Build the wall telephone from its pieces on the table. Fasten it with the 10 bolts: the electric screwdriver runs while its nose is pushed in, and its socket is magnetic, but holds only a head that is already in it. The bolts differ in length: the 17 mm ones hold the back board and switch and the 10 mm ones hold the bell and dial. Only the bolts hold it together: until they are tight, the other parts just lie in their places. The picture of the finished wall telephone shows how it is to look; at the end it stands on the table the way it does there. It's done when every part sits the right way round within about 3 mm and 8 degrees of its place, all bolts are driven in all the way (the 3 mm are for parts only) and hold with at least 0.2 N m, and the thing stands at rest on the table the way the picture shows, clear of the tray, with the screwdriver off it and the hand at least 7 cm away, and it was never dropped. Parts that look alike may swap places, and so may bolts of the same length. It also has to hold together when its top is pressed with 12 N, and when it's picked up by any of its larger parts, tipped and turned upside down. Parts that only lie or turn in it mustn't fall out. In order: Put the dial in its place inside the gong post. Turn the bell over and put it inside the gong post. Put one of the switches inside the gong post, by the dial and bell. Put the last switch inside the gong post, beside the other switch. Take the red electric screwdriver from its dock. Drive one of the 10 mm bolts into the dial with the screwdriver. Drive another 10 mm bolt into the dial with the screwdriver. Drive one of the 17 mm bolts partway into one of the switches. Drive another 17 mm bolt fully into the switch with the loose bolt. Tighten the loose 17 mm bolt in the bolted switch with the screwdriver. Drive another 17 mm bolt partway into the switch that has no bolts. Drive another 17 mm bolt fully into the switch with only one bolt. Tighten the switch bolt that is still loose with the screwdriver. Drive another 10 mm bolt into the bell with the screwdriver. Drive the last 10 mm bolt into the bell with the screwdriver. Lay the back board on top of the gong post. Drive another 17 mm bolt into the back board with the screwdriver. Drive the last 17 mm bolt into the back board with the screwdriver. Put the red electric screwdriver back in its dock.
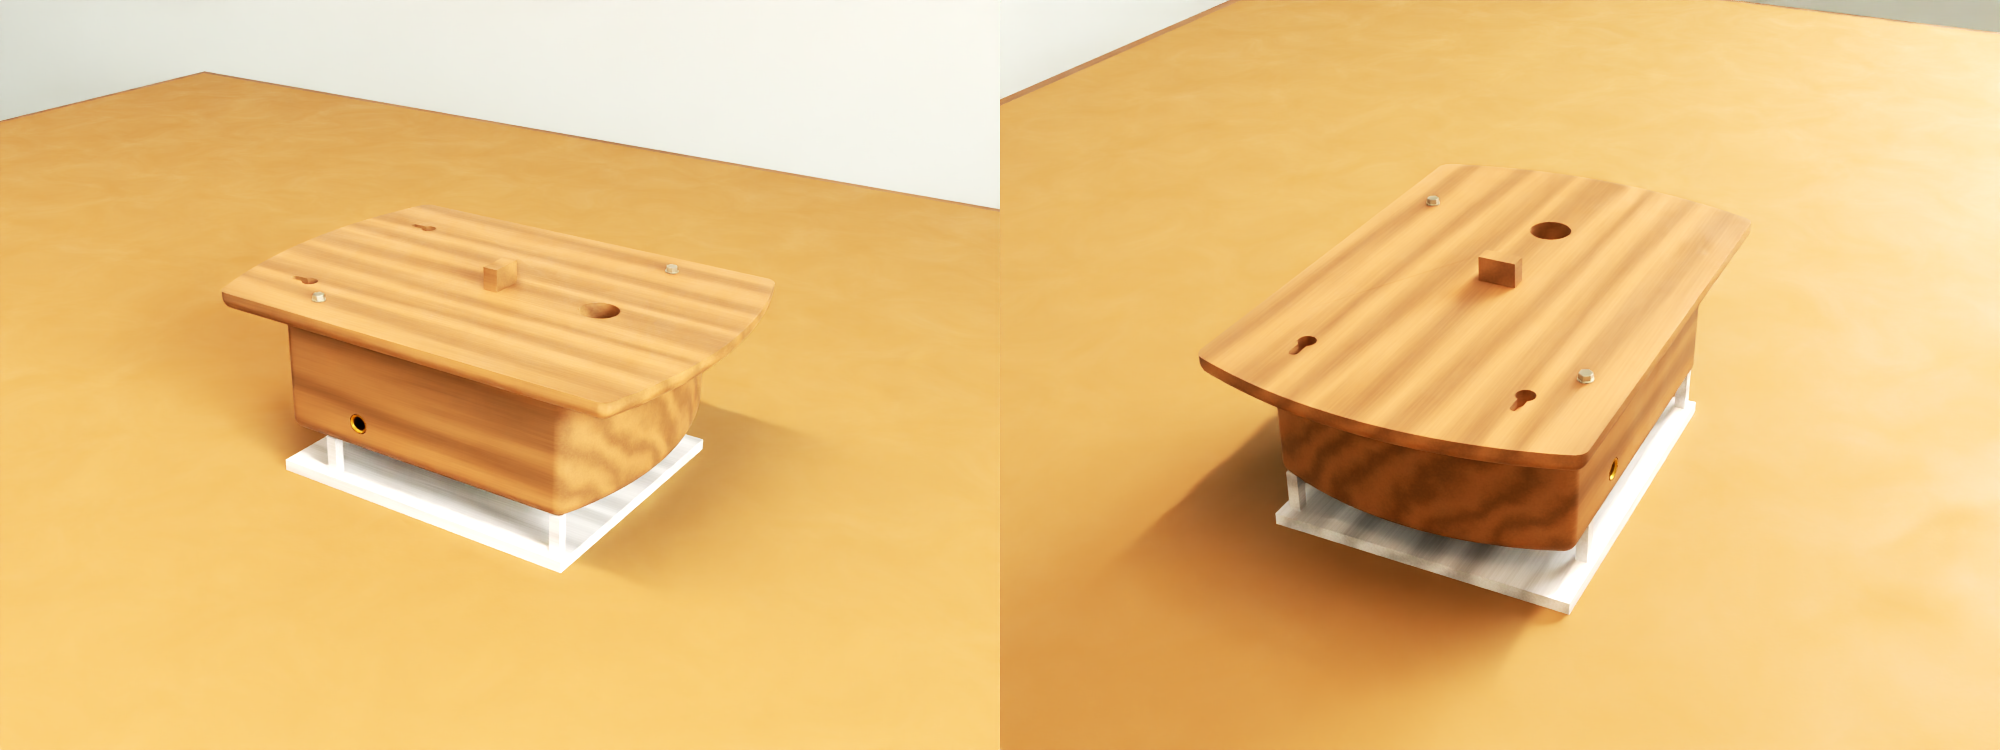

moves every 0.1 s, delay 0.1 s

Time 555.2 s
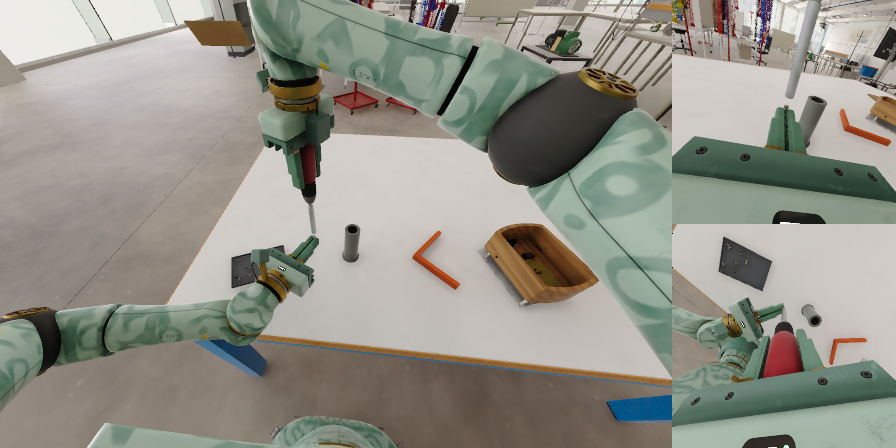C547 R487562334501600500558499582035e548523298 L488605334549507587587500451002e391585271 E506548

R500502499
R500500499
hold
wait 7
R501500500
R501501500
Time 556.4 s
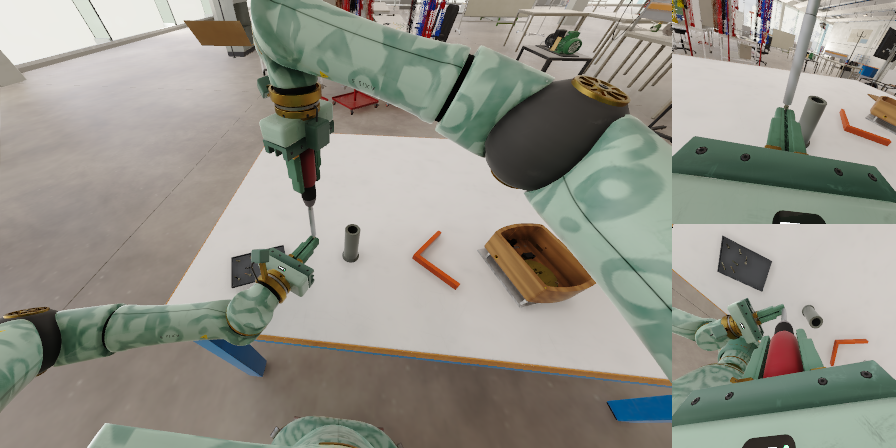C547 R487564334501600500558499582035e548523298 L488605334549507587587500451002e391585271 E506548

R500502499
R500503499
R500503499
R500505499
R500506499
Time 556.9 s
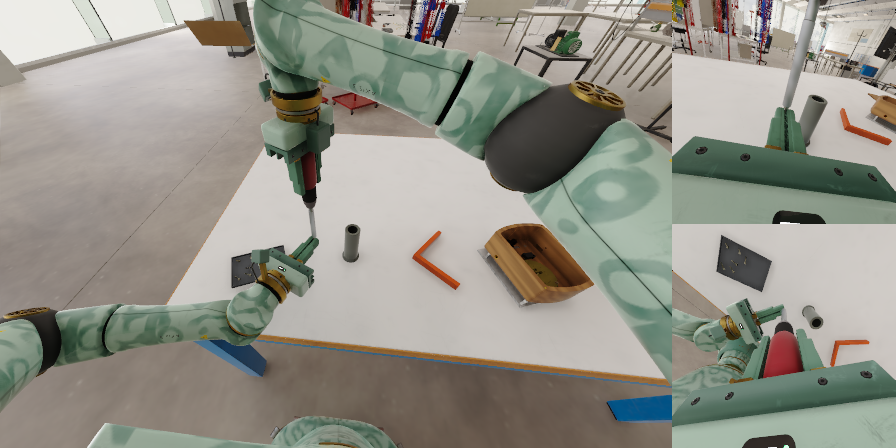C547 R487565334501600500558499582035e548524299 L488606334549508587587500451002e391585271 E506548

R500506499
hold
R500504500
R500502500
R500501499500500500500
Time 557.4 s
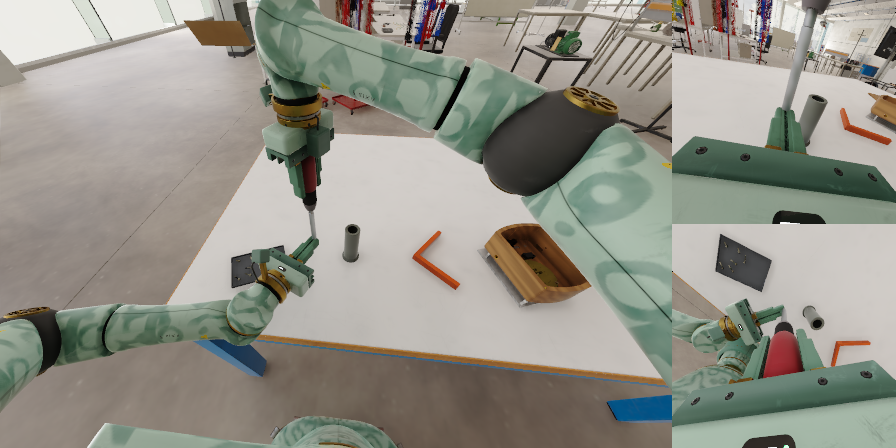C547 R487567334501600500558500582035e548525299 L488606334549508587587500451002e391585271 E506548

hold
hold
hold
R500502499500500500490
R500502499500500500490
